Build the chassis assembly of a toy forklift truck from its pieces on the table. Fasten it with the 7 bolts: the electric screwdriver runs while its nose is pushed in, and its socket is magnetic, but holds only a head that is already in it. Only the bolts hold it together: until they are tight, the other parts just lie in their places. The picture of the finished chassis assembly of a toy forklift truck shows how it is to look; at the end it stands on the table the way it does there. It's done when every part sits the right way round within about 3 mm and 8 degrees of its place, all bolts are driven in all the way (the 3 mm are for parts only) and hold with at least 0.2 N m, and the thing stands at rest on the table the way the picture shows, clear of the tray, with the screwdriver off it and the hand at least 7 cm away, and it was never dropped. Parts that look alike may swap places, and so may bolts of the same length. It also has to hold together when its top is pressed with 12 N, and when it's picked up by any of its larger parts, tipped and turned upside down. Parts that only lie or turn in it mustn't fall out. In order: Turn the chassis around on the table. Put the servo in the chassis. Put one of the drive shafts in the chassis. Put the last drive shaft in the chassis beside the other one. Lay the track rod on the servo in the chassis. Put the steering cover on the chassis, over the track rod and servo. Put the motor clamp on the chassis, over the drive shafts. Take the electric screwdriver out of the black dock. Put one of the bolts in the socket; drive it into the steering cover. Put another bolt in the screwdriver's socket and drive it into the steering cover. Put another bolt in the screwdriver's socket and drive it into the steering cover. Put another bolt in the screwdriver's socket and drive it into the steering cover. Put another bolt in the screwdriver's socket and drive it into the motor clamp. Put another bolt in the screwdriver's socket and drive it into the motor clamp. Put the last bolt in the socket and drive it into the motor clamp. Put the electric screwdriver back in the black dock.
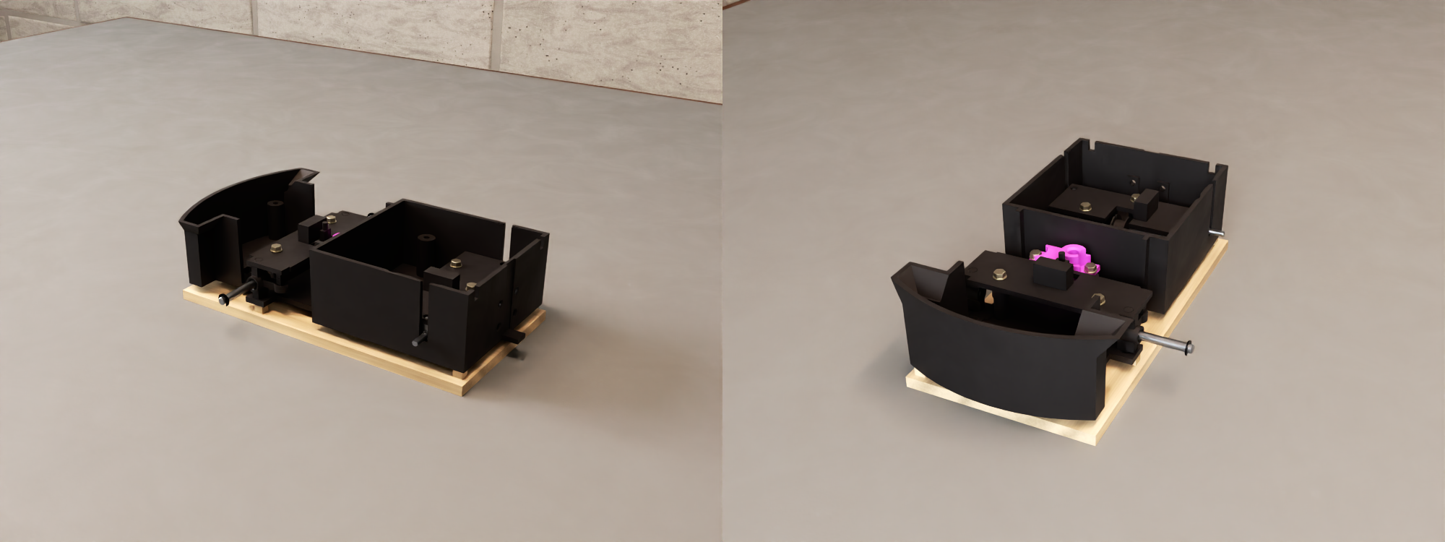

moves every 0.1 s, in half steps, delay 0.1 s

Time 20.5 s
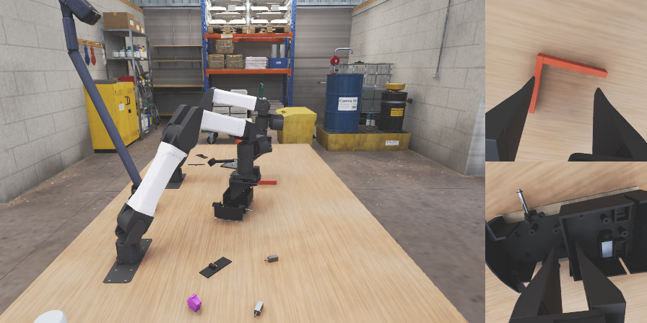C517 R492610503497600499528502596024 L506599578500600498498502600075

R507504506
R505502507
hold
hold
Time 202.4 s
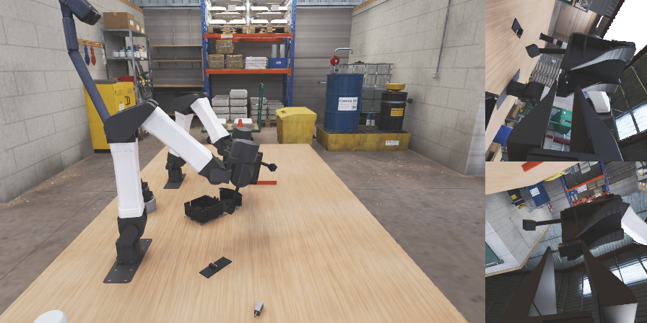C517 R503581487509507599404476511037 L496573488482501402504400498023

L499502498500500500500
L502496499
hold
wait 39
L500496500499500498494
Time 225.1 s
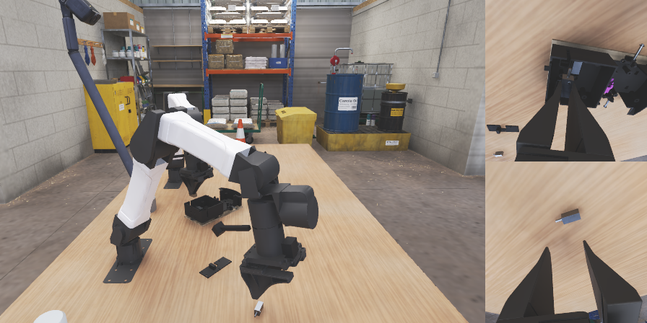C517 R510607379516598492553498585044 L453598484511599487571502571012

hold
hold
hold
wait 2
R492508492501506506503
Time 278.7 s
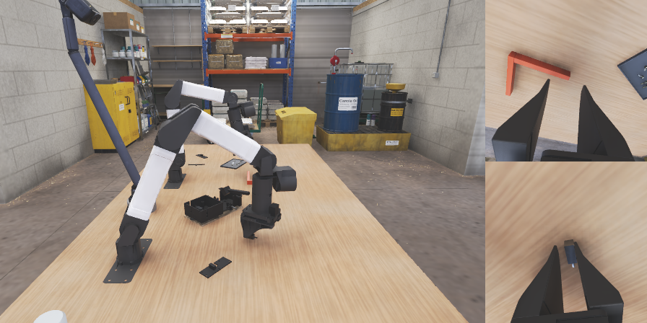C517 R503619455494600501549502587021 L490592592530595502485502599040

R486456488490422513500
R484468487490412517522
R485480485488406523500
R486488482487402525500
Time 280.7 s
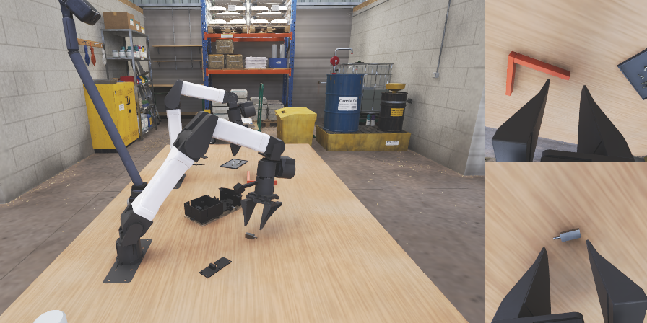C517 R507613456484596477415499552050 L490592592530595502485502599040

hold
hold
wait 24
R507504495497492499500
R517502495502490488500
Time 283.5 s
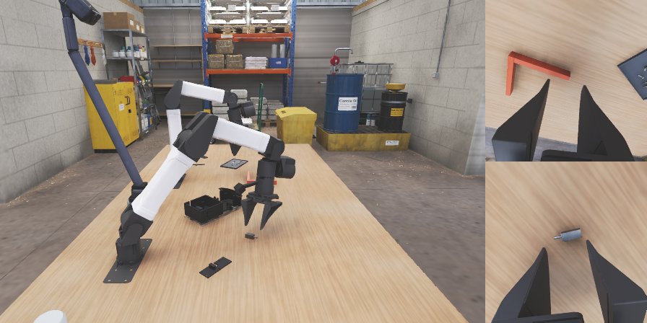C517 R507613456484596477414498551050 L489592592530595502485502599040

R517508493503488486500
R511516491503488486500
R509512490502488488500
R511504491
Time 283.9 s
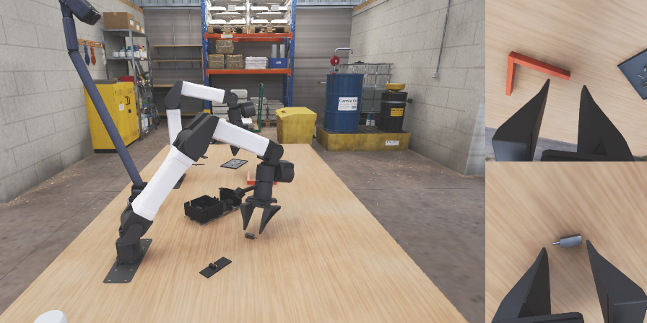C517 R506617454484596476413498549050 L489592592530595502485502599040

R516500491501494487500
R515496489
R518492490502498488500
hold
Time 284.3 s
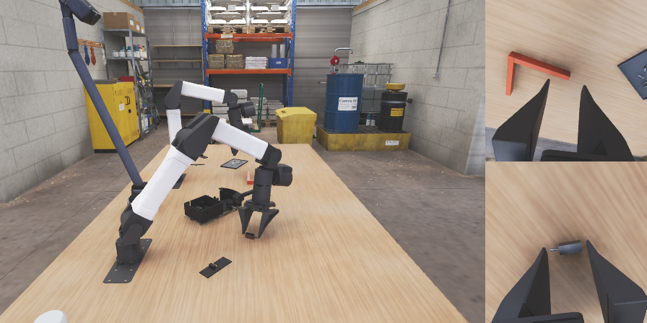C517 R506620453485596476412498547050 L489592592530595502485502599040

R517484493
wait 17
R510490493499498494500
R503506497498498501500
R497516499498500505500
R496520500496500506500
R495524498
R497526497497500508500
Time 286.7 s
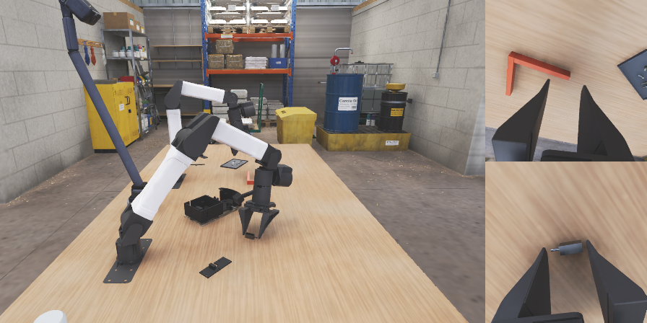C517 R506620453485596476412498547050 L489592592530595502485502599040

R497526497
hold
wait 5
R499516498497500503497
R501506502500500500500
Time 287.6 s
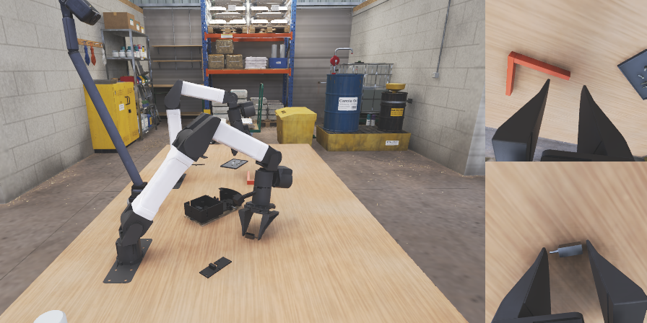C517 R506621453484596476412497547049 L489592592530595502485502599040

R502500504502500499497
R502498504502500499497
R501498502502500499497
R501498502502500499497
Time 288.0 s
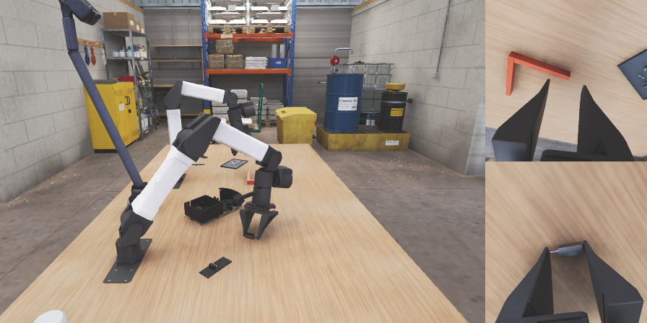C517 R506621453484596476412498547042 L489592592530595502485502599040

R501498502502500499497
R501498502502500499497
R501498502502500499497
hold
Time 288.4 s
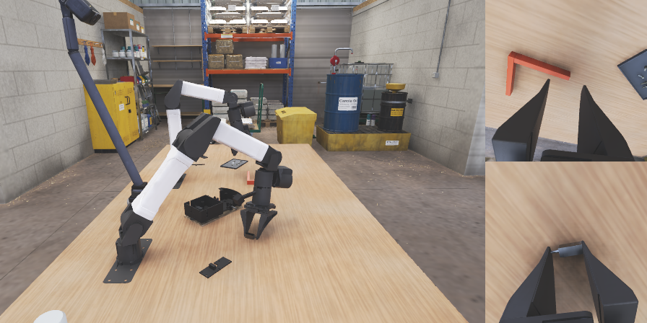C517 R506621453484596476412498547037 L489592592530595502485502599040

R501498502502500499497
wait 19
R501486506503502497500
R503468512506508493500
R512460519513514484500
R526456521522524471500
R538448527531534456500
R547438530540544442500
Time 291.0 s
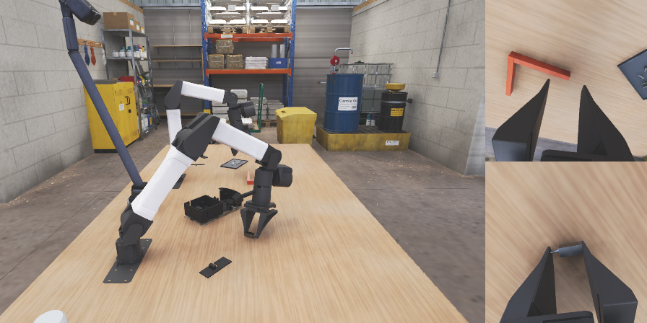C517 R507619455489597480414501552037 L489592592530595502485502599040

R548440525547550437500
R547448524552554434500
R547458524557554435500
R546466526559552434500
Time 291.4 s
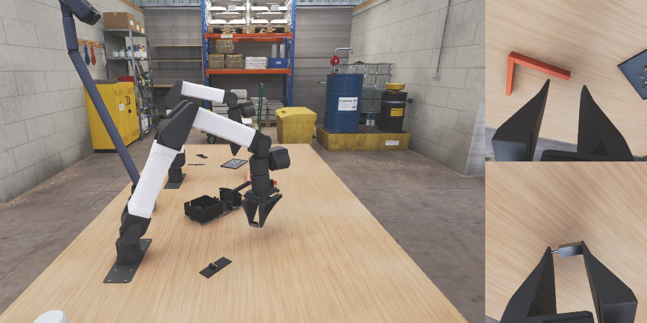C517 R510612456510599496427510568037 L489592592530595502485502599040

R548470527562550432500
R551470528565548429500
R546478526565546429500
R534486518564542431500
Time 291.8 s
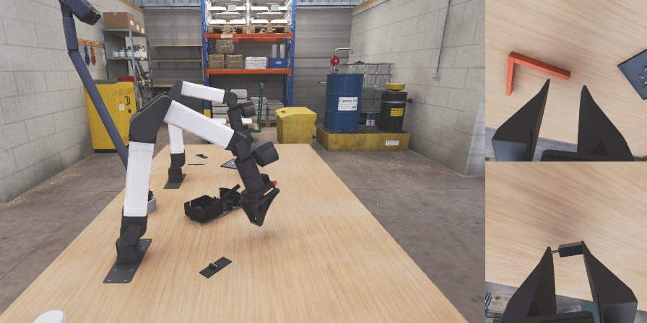C517 R511612456539591514449509586037 L489592592530595502485502599040

R518504512556534443500
R502522506547528456500
R502528506536520467500
R508522508
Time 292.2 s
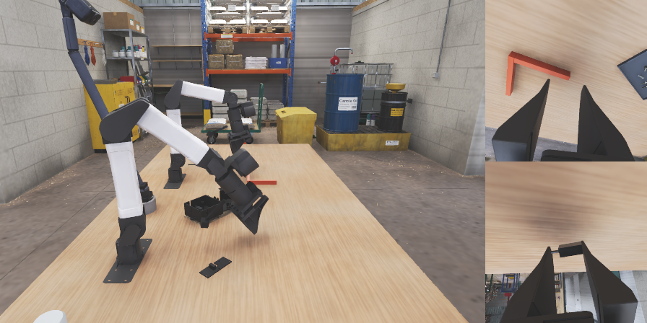C517 R507618454555581521463501593037 L489592592530595502485502599040

R515514511518508481500
R520508511514504487500
R500500500499500503500 L500500500500500500500
hold
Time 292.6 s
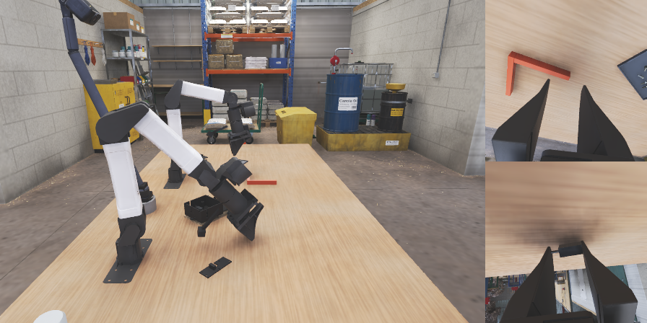C517 R506621454560577523465498594037 L489592592530595502485502599040

hold
hold
hold
hold
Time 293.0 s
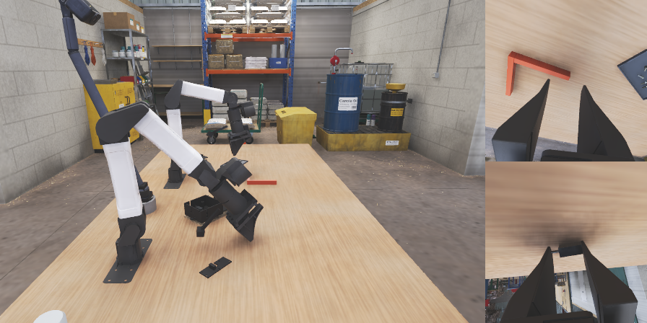C517 R505622454558578523465498594037 L489593592530595502485502599040

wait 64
R500498500499500503511
R499498498
R497496499
hold
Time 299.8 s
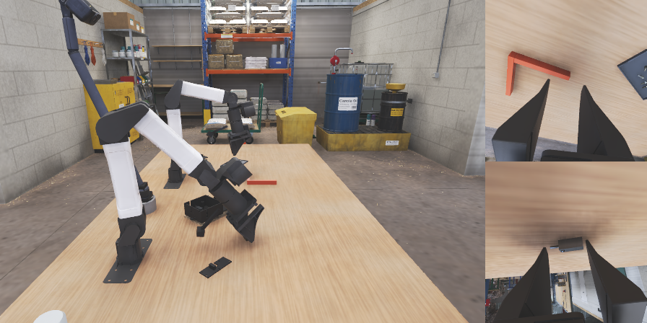C517 R505622454558578522465499594048 L489593592530595502485502599040

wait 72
R498498501
R500498500500500500500
R502498499
R502498499499500498500
hold
hold
hold
hold
hold
hold
hold
hold
R497492497500500500500
R489484494497496503500
R476476490494492507500
R463466485489486511500
R461452484481476512500
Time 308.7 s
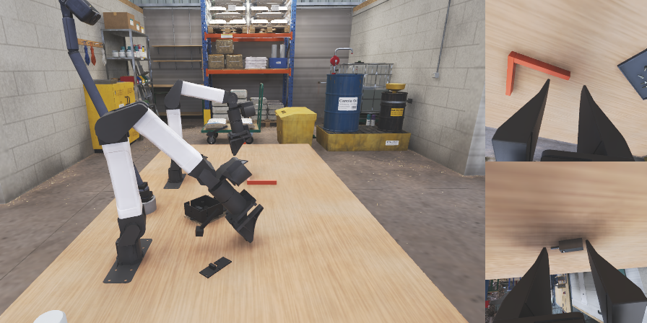C517 R503621452556580521464500593048 L489592592530595502485502599040

R468438485472464512500
R475436487464450513500
R481442486455438517500
R481454486450428521497
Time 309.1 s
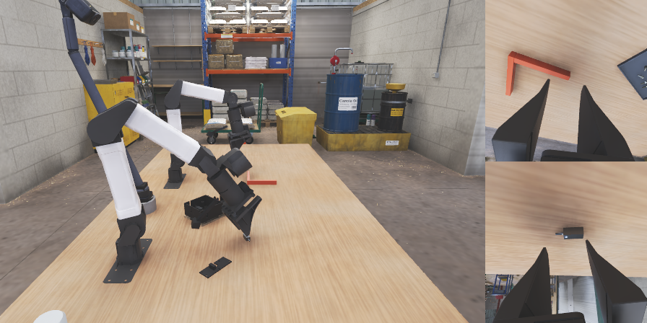C517 R501614451550584520453507588048 L489592592530595502485502599040

R482466484448424526500
R482482479447420529497
R482492477448418531500
R483494481452416531497
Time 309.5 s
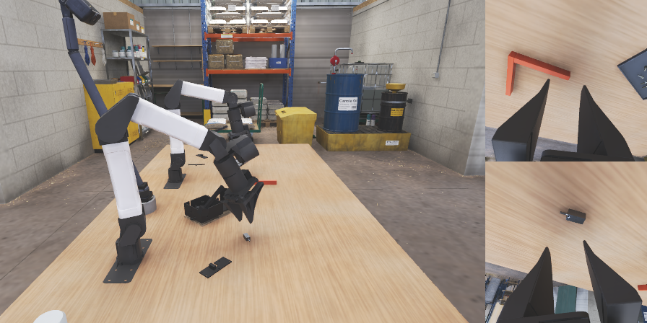C517 R502607452539590518427518566042 L489592592530595502485502599040

R487494486454414530500
R493496490458412529497
R494500492462412529500
R496506495464412528497
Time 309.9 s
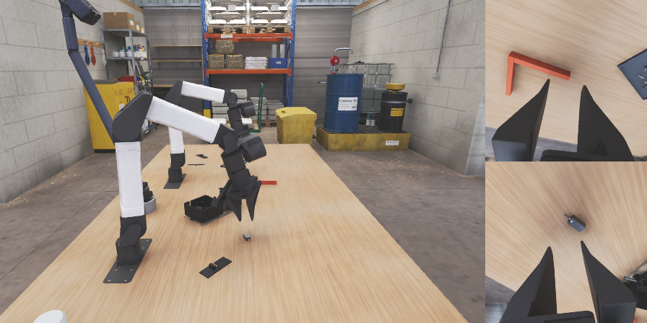C517 R503606451523596512407518532036 L489592592530595502485502599040

R498512501467412529500
R500518504470414528497
R501528508475420528500
R499532507479432526497
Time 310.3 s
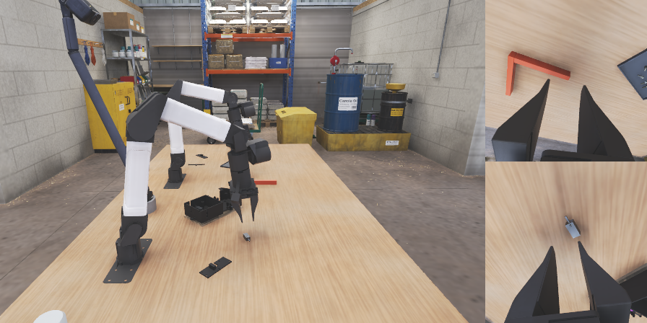C517 R503607452508599506401509494030 L489592592530595502485502599040

R497532503482446523500
R496526502485460517500
R497516499489472511500
hold
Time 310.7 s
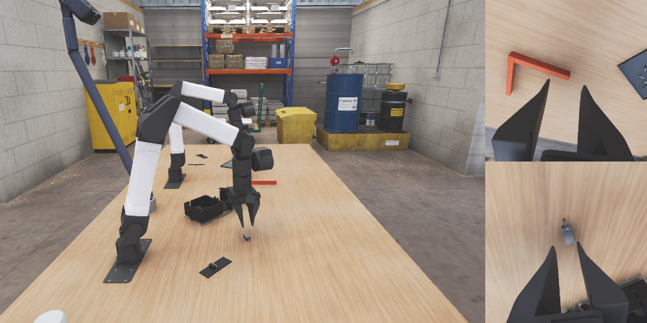C517 R503612453497600501404498471027 L489592592530595502485502599040

hold
R501502497493492503503
hold
R501502497493494503497
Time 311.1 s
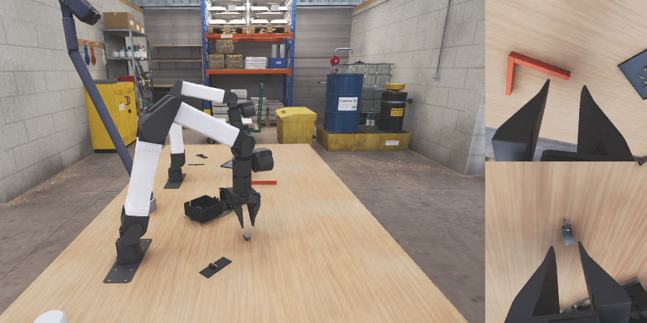C517 R503612453497600501405497468030 L489592592530595502485502599040

hold
hold
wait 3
R502502499494494502503
hold
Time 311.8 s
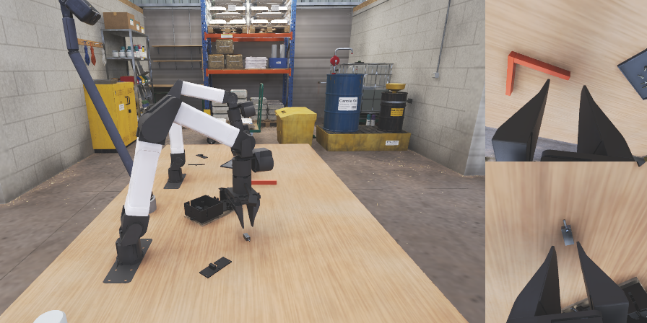C517 R503612453497600500405497468027 L489592592530595502485502599040

R502502499494494502497
hold
R502502499494494502497
hold
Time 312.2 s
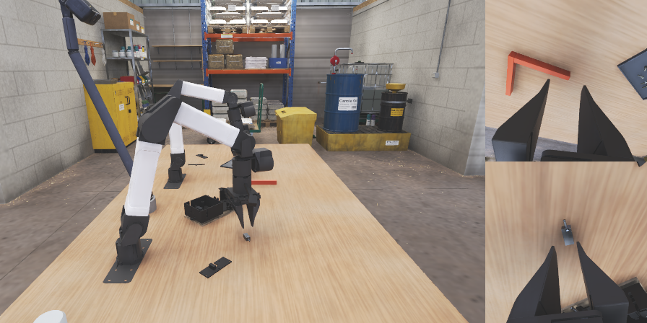C517 R503612453497600500405497468025 L489592592530595502485502599040

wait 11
R502506499
R506518504497496499500
R509534507498496496500
R507550506497494497500
R503562501495494498500
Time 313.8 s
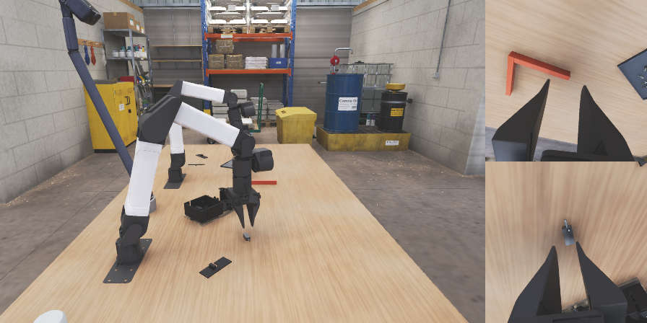C517 R503614454498600501405498468025 L489592592530595502485502599040

R497562499492494501500
R498552496
R501538497494494501500
R502530499
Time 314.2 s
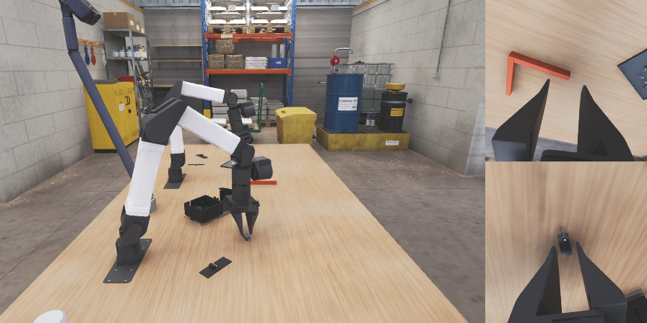C517 R502620453496600499406496467025 L489592592530595502485502599040

hold
hold
hold
hold
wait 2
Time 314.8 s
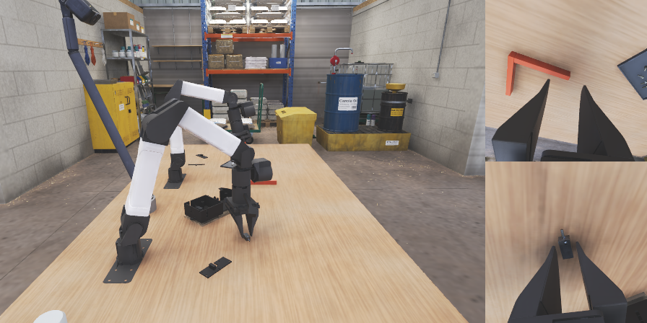C517 R502621453497600500406497467025 L489592592530595502485502599040

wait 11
R499518498496494500494
R502512499497496499500
R502502499499498498494
R503496501501500497500
R503496501501500497495
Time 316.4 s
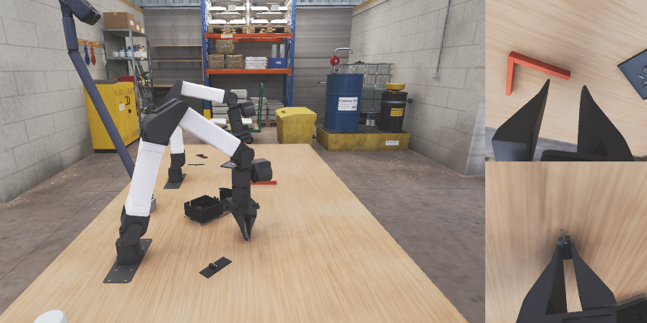C517 R502621453497600500406497467013 L489592592530595502485502599040

hold
hold
hold
R503496501499500498496
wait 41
L503498501499500498500
hold
hold
hold
hold
hold
hold
hold
hold
hold
R500490500 L501502506
R493474499500502500500 L494514522501494502500
R484456503501502502500 L485526547500486504500
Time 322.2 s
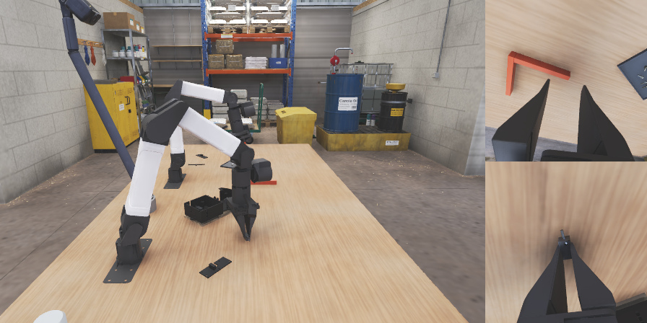C517 R502621453497600500406497467012 L489592593530595502485502599040

R472436516503498503500 L471536580501472506500
R465416535504494500500 L456542606499460509500
R453400559507486497500 L446542619498454512500
R439396576509480496500 L438540620497450512500
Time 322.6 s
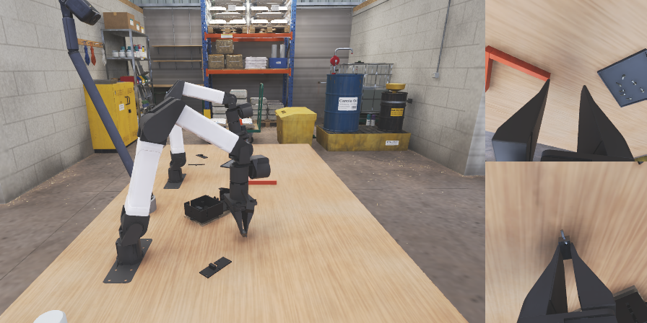C517 R499616455495600499406495465012 L485595604527596507470502595040

R419406580509474496500 L427538614496450510500
R405422577508472499500 L415538606494450511500
R391440570507470501500 L404538595494448511500
R382458561506470504500 L396538588491448510500
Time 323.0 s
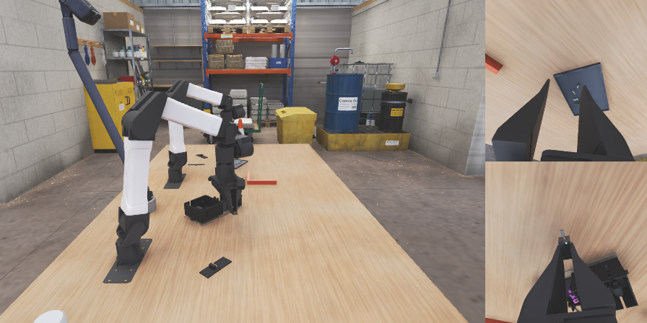C517 R490604467499600502413500451012 L474599622520597512444501583040

R373476549505468507500 L389540575489448511500
R372490537503470507500 L380542566489448509500
R391498531504474505500 L376542555489448509500
R420502525507480501500 L371544544488448507500
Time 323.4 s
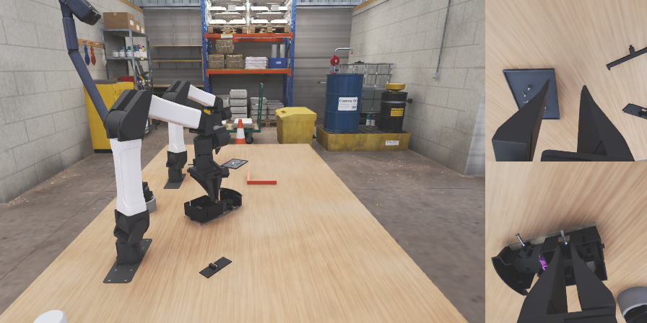C517 R472601477498600504426502433012 L454603636511599513420501560040

R451500517 L370544536488448507500
R473500509 L377542528487452505500
L396538516489460505500
L425532508491472504500
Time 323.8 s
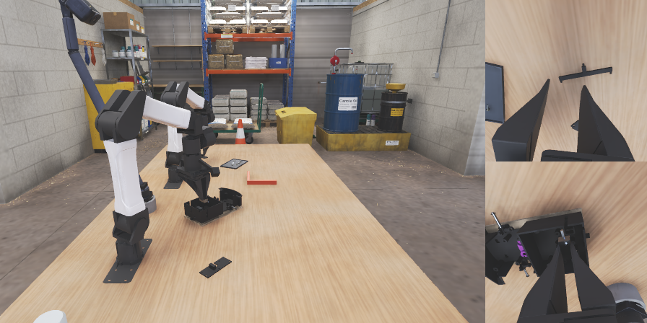C517 R467601478498600504429501430012 L435607641505599510406501535040

L457524501494484502500
L480520498
L491516499
hold
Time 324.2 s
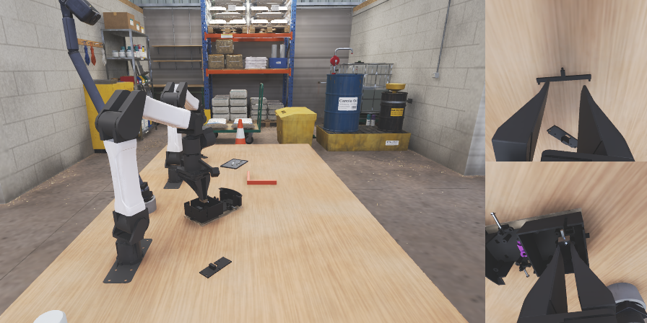C517 R467601478498600504429501430012 L430608641504600509404501528040

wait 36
R495502509508502499500
R495514515512504497500
R496524517514504498500
R493528514
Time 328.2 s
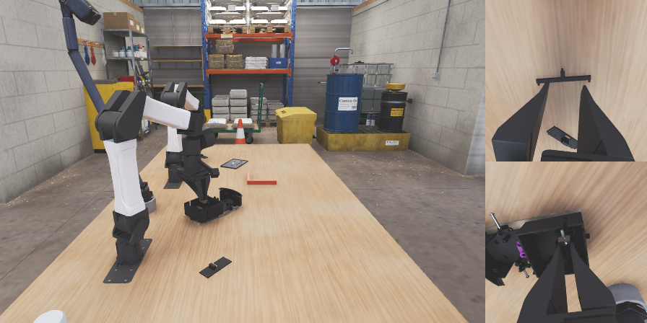C517 R467603478498600504429501430012 L430609641504600508404501528040

R492522512
R492512512
R495502513512502497500
hold
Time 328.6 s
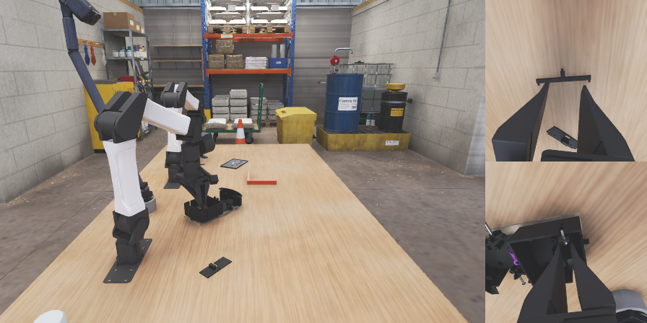C517 R466607478498600506428502430012 L430609641504600508404501528040

hold
R495496513
hold
hold
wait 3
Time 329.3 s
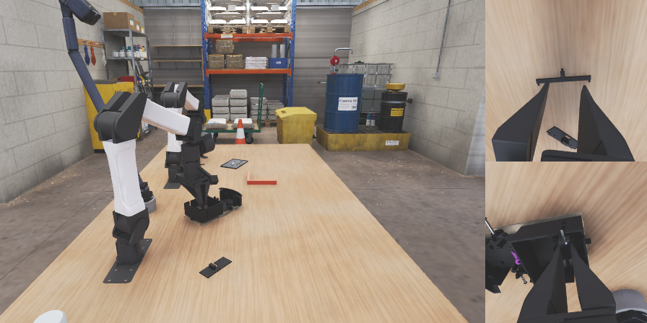C517 R467607478498600506428503431012 L430609641504600508404501528040

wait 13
R496496510506496499500
R498498510505494502500
R498498510505492502500
R498498510505490502500
R496498510
hold
R499498507503496501500
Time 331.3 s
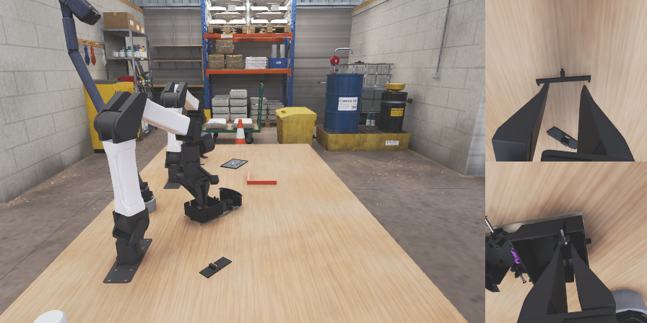C517 R467607479498600506430503429012 L430609641504600508404501528040

R502498504502500499500
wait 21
R499504503498500501500
R498512501497500503500
R496518502493500505500
R494522502492500508500
R493522503
hold
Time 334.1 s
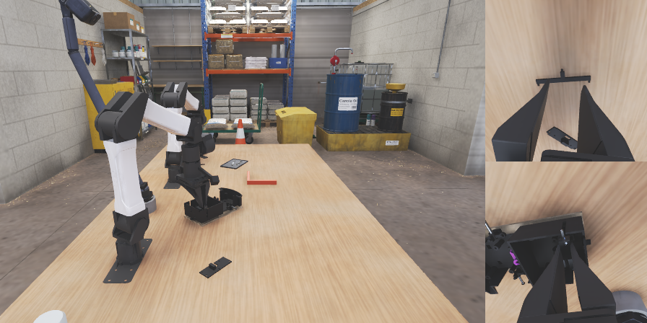C517 R467608478497600505430501429012 L430609641504600508404501528040

R495508504500500504500
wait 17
R499508503501502502500
R509510501506506493500
R519516498510512487500
R518520497509512485500
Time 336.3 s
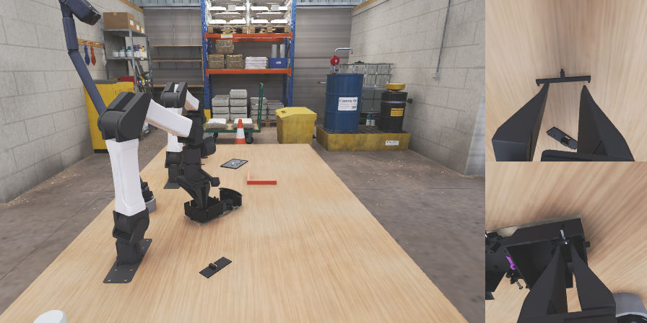C517 R467609478496600503429500429012 L430609641504600508404501528040

R516514496
R516502496506510489500
R514496496
hold
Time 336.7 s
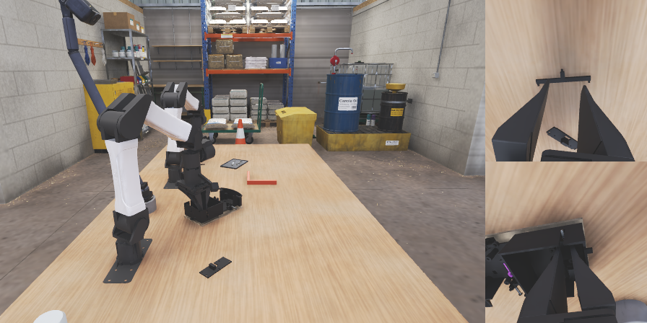C517 R467613478499600505428503431012 L430609641504600508404501528040

R512494497503506492500
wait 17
R510498493499504494500
R508502492494502496500
R506506489492500497500
R505506487490500498500
R505510485488500498500
R505512485
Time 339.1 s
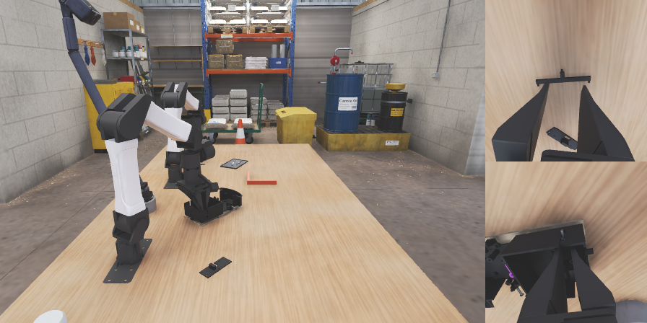C517 R467613478499600505427503431012 L430609641504600508404501528040

R502516484487500501500
R500518485488500503500
R496516480486500504500
R490514476483502507500
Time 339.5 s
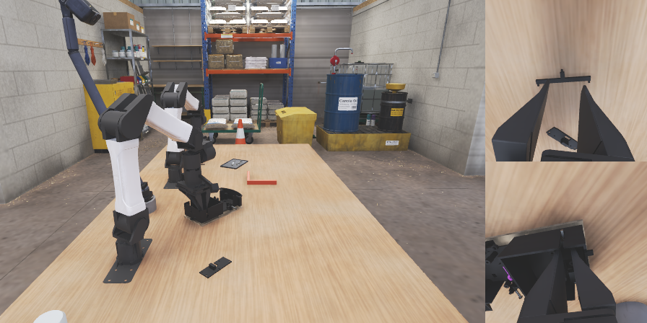C517 R467614478499600503428501431012 L430609641504600508404501528040

R486510471482502508500
R486508467480502509500
R484508461480504509500
R484506457478504509500
R483506455
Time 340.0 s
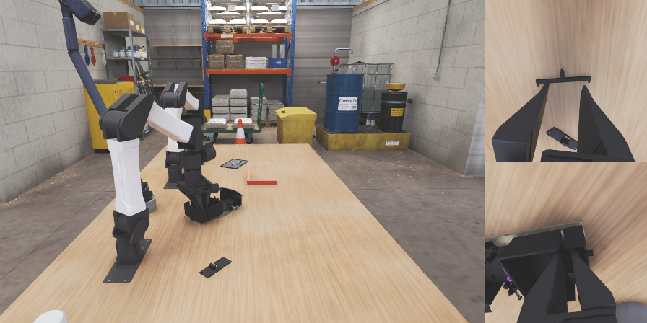C517 R467614478499600503428501431012 L430609641504600508404501528040

hold
R489508463478502505500
R502510473483500501500
R512510488490500496500
R522510501496500491500
R527512506497498488500
R526514504
R517514489489500494500
R501514467481500502500
R494512459476502504500
hold
R496514465477502503500
R504516472483500501500
R506516473
R507516475
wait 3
